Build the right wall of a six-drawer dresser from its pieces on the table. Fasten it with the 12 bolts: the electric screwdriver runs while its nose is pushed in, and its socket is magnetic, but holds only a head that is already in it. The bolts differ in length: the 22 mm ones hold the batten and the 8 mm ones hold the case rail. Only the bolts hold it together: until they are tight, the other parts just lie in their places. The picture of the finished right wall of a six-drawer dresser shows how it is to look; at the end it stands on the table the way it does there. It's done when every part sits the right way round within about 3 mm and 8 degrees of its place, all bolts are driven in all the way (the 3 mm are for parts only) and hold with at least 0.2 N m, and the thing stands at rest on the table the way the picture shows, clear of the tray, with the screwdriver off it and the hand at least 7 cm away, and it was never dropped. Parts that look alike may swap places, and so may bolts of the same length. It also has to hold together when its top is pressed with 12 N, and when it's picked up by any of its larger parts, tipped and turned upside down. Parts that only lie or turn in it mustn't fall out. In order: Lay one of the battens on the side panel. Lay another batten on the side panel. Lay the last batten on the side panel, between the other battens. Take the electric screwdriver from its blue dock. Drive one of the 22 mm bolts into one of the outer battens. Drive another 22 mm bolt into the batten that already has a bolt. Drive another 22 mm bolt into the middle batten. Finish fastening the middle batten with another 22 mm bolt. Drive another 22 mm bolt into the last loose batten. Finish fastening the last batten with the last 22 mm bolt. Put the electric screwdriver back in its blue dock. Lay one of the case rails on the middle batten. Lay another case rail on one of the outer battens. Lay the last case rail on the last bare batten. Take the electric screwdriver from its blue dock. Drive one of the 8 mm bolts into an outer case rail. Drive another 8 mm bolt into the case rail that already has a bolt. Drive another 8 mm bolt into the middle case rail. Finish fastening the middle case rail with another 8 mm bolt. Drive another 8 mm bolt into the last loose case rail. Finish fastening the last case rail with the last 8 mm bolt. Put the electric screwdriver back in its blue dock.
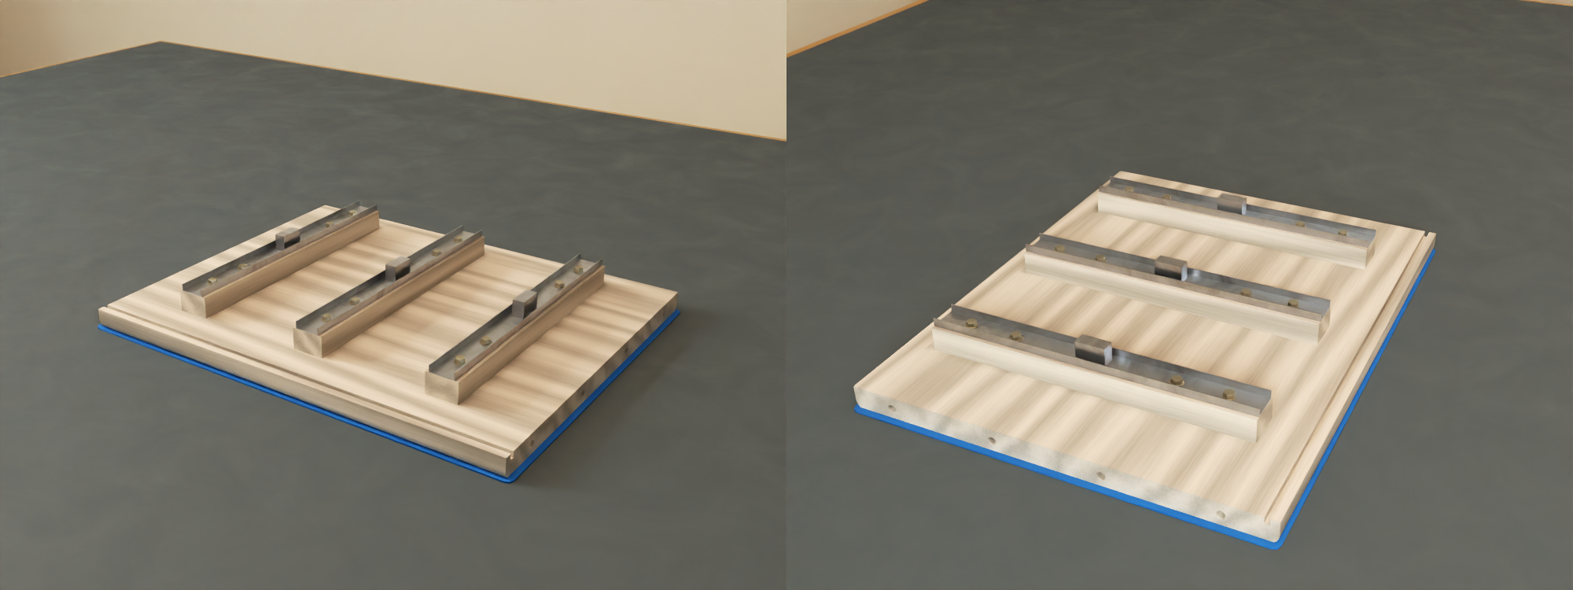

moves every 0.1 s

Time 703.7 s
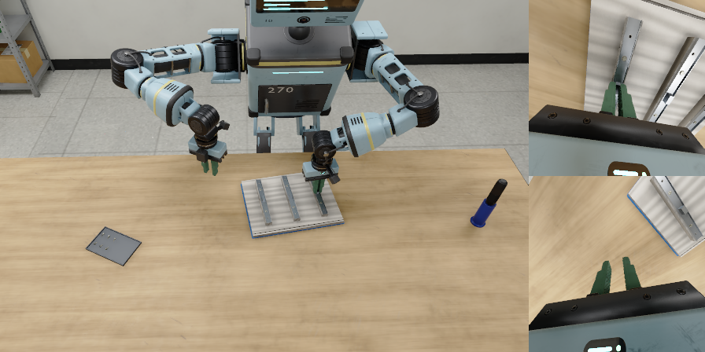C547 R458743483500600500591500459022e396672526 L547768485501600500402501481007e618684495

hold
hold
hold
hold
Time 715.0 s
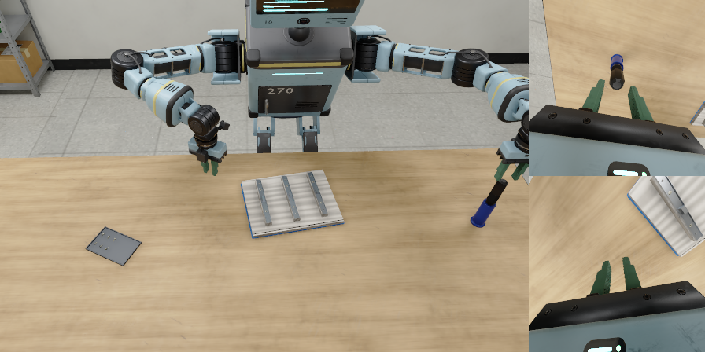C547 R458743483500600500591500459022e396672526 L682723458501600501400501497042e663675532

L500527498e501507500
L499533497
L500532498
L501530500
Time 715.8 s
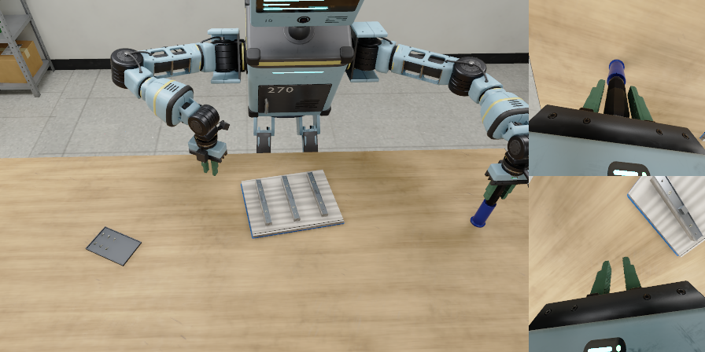C547 R458743483500600500591500459022e396672526 L682744457501600501400501496042e664682532

hold
L500500500500500500460
L500500500500500500460
L500500500500500500467
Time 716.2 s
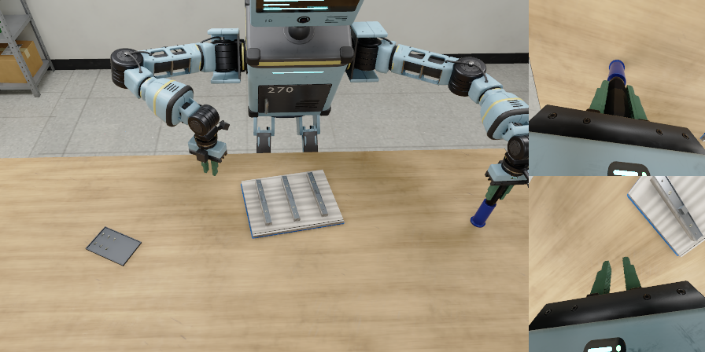C547 R458743482500600500591500459022e396672526 L682744457501600501400501496030e664682532

hold
hold
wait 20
L499493500
L499483501
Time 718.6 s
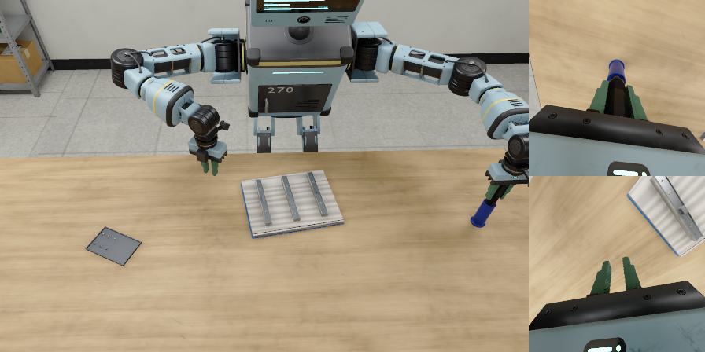C547 R458743482500600500591500459022e396672526 L682742457501600501400501496030e664682532

L500470501e500486503
L499460501
L498456500
L499459501
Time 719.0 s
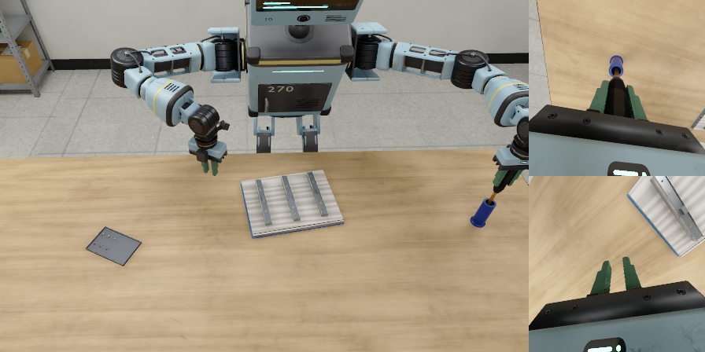C547 R458743483500600500591500459022e396671526 L682726457501600501400501496030e663676533

L500458501
L500457501
L500457500
L499461501e492482495
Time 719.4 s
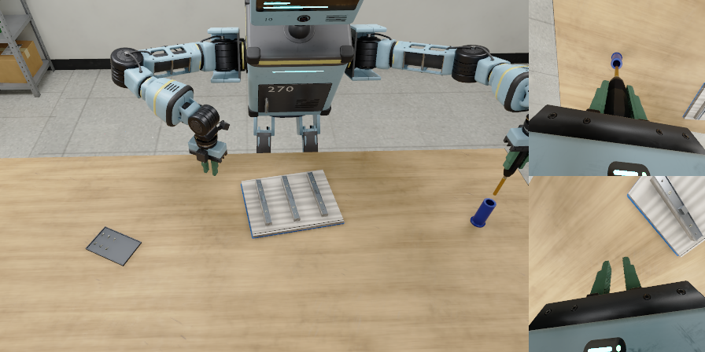C547 R458743482500600500591500459022e396671526 L682708458501600501400501496030e661670531

L498468501
L499477500
L500486499
hold
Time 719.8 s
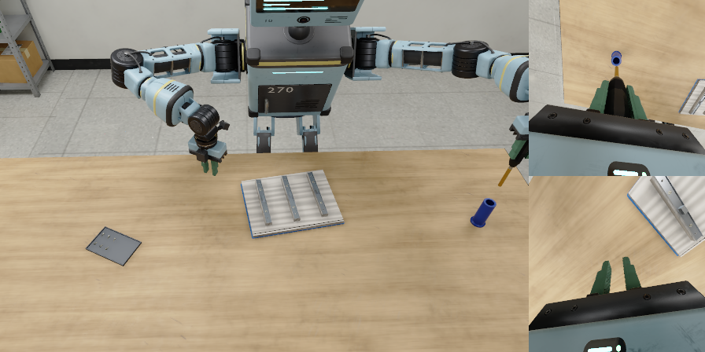C547 R458743482500600500591500459022e396672526 L681700458501600501400501496030e659665529

L500499500
hold
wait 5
B499497500
B498492500
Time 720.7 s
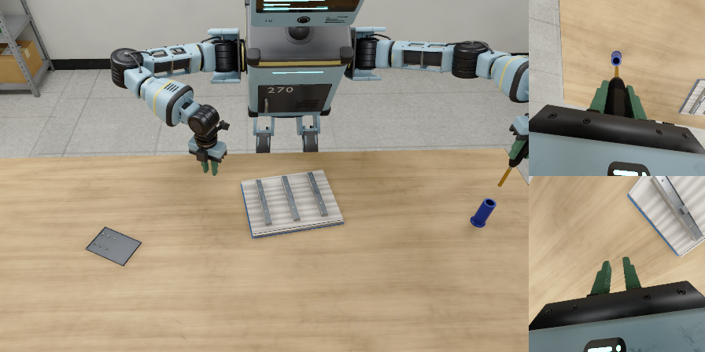C547 R458743483500600500591500459022e396672526 L681700458501600501400501496030e658665529

B497486500
B496481500
B495476500
B494471499
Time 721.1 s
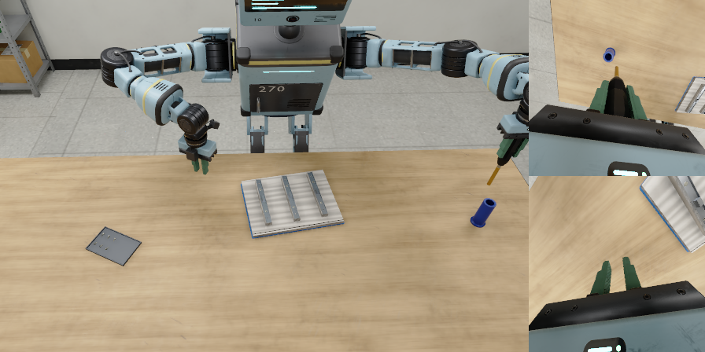C547 R449743484500600500591500459022e388672528 L672700459501600501400501496030e651665530

B493467499
B493466500
B493465500
B492465500
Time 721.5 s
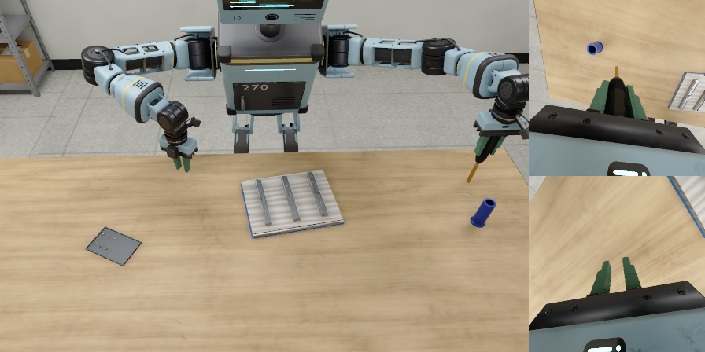C547 R433743487500600500591500459022e373672531 L656700462501600501400501496030e636665533

B492465500
B493467500
B494470499
B494474499
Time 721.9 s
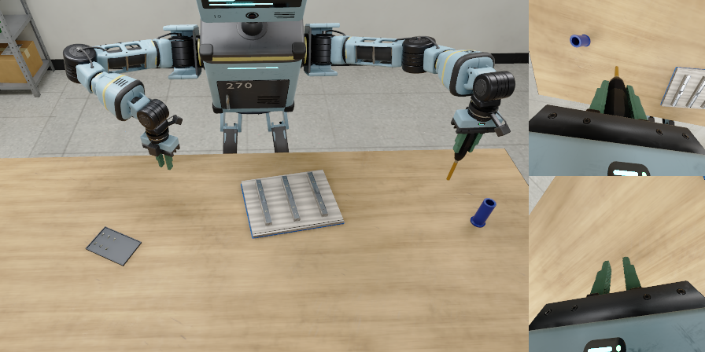C547 R419743490500600500591500459022e359672533 L642699464501600501400501496030e621665535

B495478500
B497483500
B498489500
B499495500
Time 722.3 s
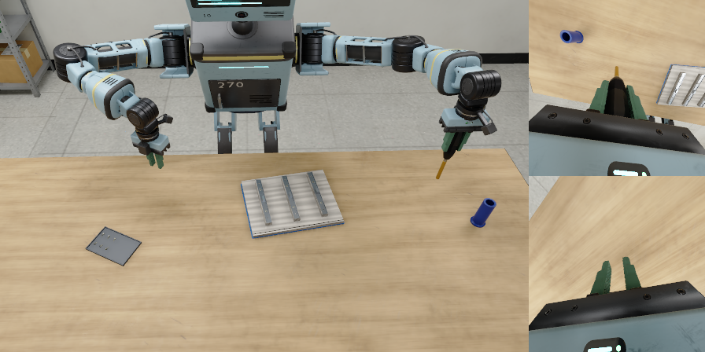C547 R412743491500600500591500459022e351672535 L635699465501600501400501496030e613665537

hold
hold
hold
hold
